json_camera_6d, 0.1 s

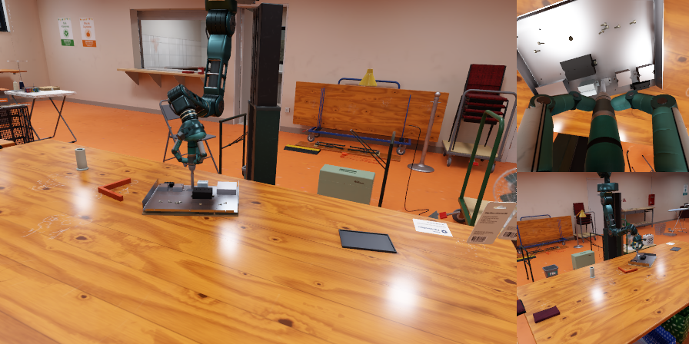R -239 -32 1165, -6 94 33, -74 -26 62, 24, tips 0 -20 135, 19 11 136, -17 10 136. Base. Camera 494, 5 -94 -34
{"arm": {"position": [-0.239, -0.032, 1.165], "rotation": [-0.666, 0.211, -0.716, -0.744, -0.259, 0.615], "gripper": 0.024, "thumb": [0.000, -0.020, 0.135], "index": [0.019, 0.011, 0.136], "middle": [-0.017, 0.010, 0.136]}, "base": [0.000, 0.000, 0.000]}

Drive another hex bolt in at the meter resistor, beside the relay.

{"arm": {"position": [-0.240, -0.028, 1.168], "rotation": [-0.666, 0.212, -0.715, -0.744, -0.261, 0.615], "gripper": 0.009, "thumb": [0.000, -0.006, 0.125], "index": [0.004, -0.006, 0.121], "middle": [-0.006, -0.006, 0.124]}, "base": [0.000, 0.000, 0.000]}
